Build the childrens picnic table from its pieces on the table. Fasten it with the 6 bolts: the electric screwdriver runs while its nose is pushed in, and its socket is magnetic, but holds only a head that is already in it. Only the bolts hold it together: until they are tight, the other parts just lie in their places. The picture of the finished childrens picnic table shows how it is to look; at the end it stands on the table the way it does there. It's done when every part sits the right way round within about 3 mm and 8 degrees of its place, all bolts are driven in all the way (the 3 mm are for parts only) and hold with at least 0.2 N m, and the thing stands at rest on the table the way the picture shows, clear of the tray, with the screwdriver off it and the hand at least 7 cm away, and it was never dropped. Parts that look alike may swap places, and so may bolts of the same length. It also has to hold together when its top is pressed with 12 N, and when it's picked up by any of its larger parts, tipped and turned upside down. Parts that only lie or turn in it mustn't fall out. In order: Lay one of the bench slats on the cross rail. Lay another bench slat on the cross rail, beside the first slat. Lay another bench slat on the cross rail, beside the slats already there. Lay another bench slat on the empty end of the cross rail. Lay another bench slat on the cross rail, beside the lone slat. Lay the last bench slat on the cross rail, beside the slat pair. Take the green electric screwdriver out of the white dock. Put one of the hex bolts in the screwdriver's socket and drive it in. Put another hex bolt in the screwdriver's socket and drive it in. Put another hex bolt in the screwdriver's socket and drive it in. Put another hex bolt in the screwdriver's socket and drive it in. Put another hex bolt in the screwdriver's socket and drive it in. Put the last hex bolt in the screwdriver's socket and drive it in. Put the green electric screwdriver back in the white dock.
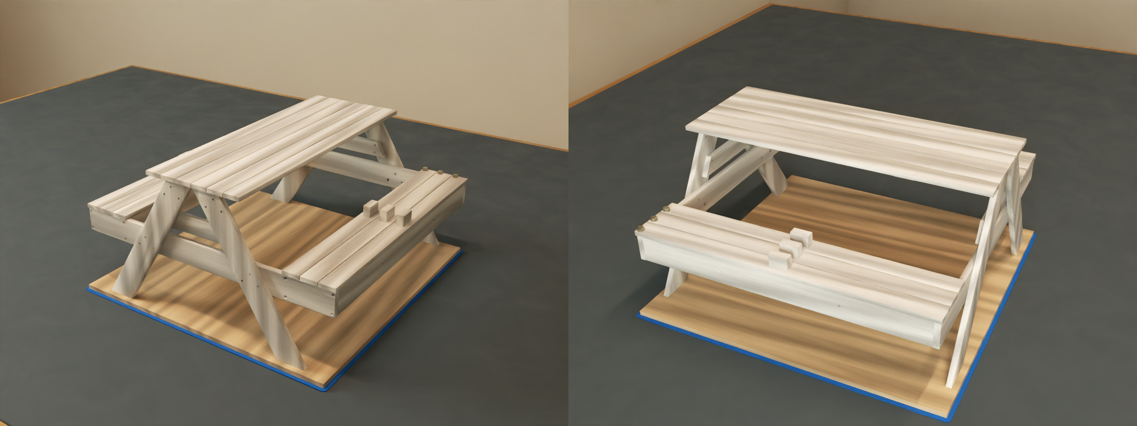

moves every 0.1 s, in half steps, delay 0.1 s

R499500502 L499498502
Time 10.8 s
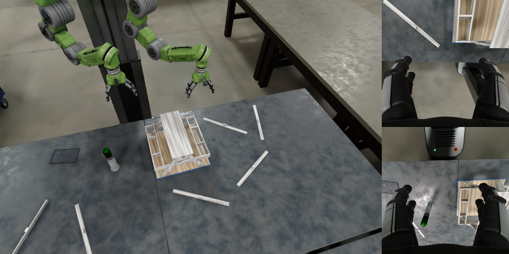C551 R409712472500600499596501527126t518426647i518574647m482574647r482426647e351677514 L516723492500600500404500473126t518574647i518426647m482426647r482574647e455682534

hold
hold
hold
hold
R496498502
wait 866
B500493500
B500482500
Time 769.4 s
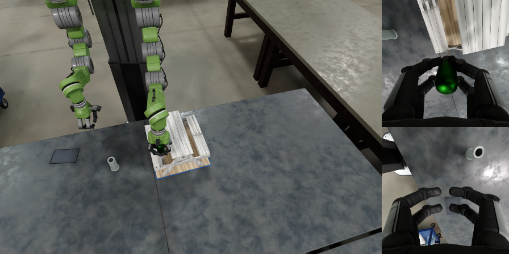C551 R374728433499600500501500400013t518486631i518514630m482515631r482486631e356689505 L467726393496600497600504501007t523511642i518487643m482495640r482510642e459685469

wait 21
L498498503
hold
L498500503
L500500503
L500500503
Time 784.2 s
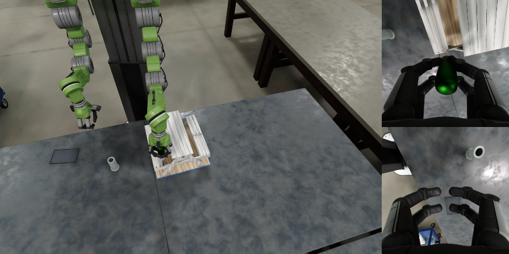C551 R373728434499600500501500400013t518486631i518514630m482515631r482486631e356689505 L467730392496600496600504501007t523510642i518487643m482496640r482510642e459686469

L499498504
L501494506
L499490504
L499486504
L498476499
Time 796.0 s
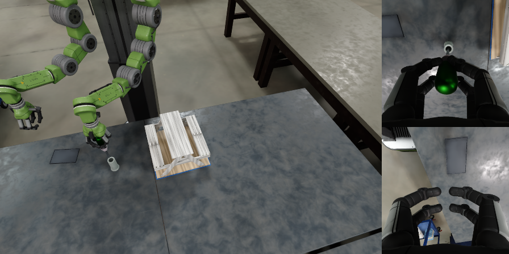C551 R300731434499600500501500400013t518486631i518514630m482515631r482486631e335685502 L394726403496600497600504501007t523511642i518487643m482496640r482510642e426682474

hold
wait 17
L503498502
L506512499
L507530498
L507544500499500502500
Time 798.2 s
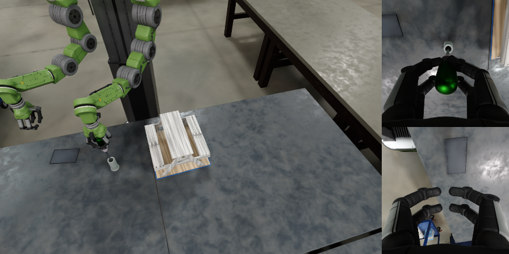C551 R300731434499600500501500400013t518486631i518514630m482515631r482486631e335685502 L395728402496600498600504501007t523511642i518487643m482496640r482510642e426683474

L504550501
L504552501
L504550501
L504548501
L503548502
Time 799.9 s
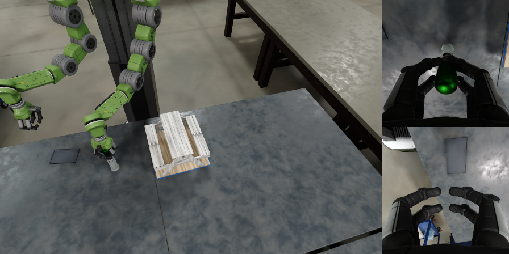C551 R300731434499600500501500400013t518486631i518514630m482515631r482486631e335685502 L395751402495600497600505501007t523511642i518487643m482496640r482509642e427689476

L503502502
L503504500
L503504500
L504502501
L504496501
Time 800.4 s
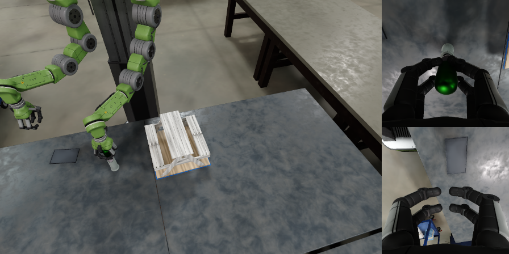C551 R300731435499600500500500400013t518486631i518514630m482515631r482486631e335685502 L395752402495600497600505501007t523511642i518487643m482496640r482509642e427689476

hold
hold
hold
hold
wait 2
L503498500t496486492
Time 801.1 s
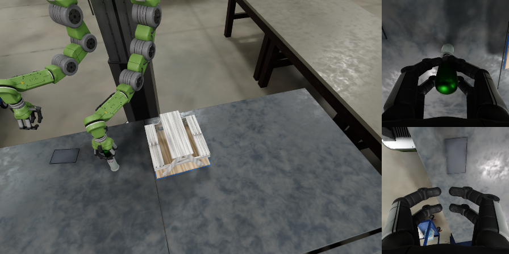C551 R300731435499600500501500400013t518486631i518514630m482515631r482486631e335685502 L395752402495600498600505501007t523511642i518487643m482496640r482509642e427689476

L504498501t496489494i500522489m500511494r500483491
Lt496500500i500507498m500497501r500497499
Lt497510503i500493503m500484506r500511504
Lt496512504i500490504m500481507r500514505
Lt496513504i500488504m500479507r500517505
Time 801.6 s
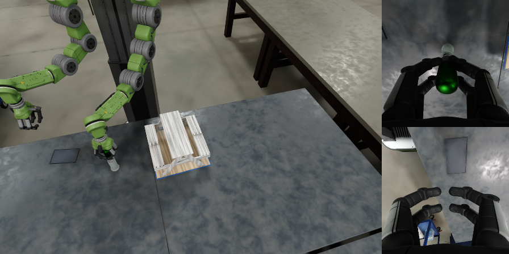C551 R300731435499600500501500400013t518486631i518514630m482515631r482486631e335685502 L395752402495600497600505501013t523515644i518485644m482490643r482512643e427689476

Lt496509503i500492502m500490503r500516504
Lt495508502i500497500m500497500r500516503
Lm500501499r500517503
Lt495512501i500495500m500496499r500523502
Lt495516500i500491500m500491500r500529501
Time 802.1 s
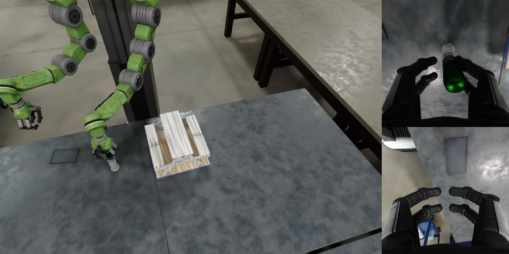C551 R300731435499600500500500400013t518486631i518514630m482515631r482486631e335685502 L395752402495600497600505501033t521525647i518476647m482476647r482519646e427689476

Lt495516499r500530500
Lt494512499r500528499
Lt496503499r500515499
Lt501494500r500493500
Lt503491501r500485501
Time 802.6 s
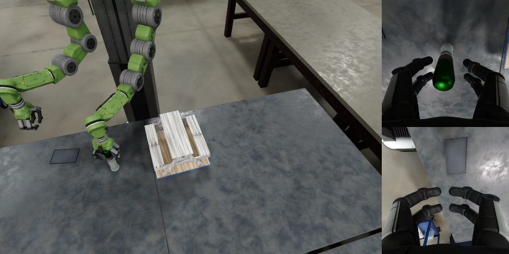C551 R300731434499600500501500400013t518486631i518514630m482515631r482486631e335685501 L396752402495600497600505501058t515542646i518467647m482468647r482549646e428689476

Lr500486501
Lt501496500
Lt501502500i500497500m500497500r500499500
L503490502t500505500i500495500m500495500r500503500
L502478504m500495500
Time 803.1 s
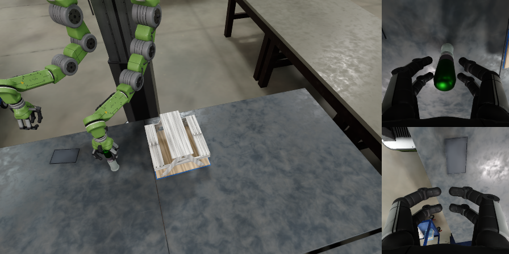C551 R300731435499600500501500400013t518486631i518514630m482515631r482486631e335685502 L396752402495600497600505501052t518534647i518466647m482466647r482535647e427689476

L500464503
L502456504
L500444503
L500436503
L500432503
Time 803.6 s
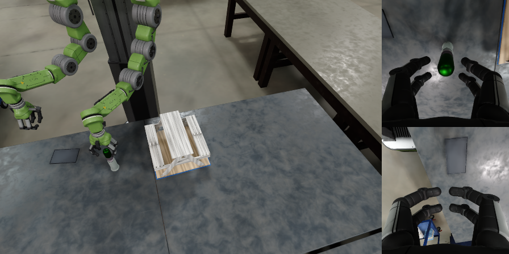C551 R300731435499600500501500400013t518486631i518514630m482515631r482486631e335685502 L395741402495600496600505501060t518538647i518463647m482462647r482538647e427688476

L503434502
L503440502
L503448502
L502468504
hold
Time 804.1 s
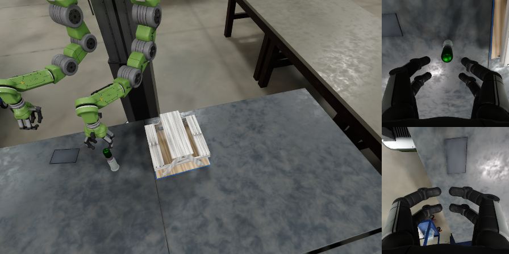C551 R300731434499600500501500400013t518486631i518514630m482515631r482486631e335685502 L395726402495600496600505501060t518538647i518463647m482462647r482538647e427683475

hold
L502498501
hold
hold
hold
hold
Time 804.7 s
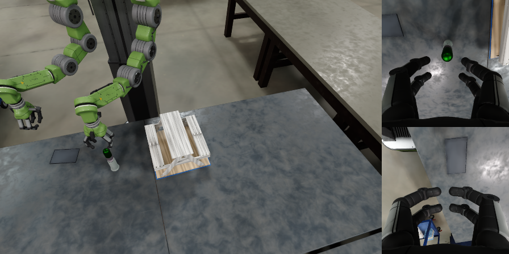C551 R300731434499600500501500400013t518486631i518514630m482515631r482486631e335685502 L395726402495600497600505501060t518538647i518463647m482462647r482538647e427682474

hold
hold
hold
hold
hold
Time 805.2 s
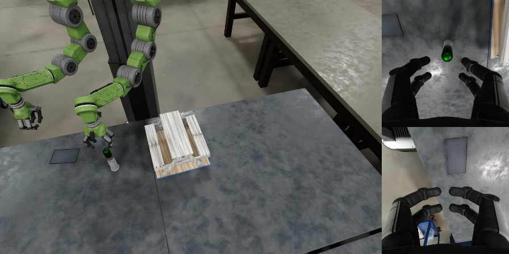C551 R300731434499600500501500400013t518486631i518514630m482515631r482486631e335685502 L395726402495600497600505501060t518538647i518463647m482462647r482538647e427682474

done
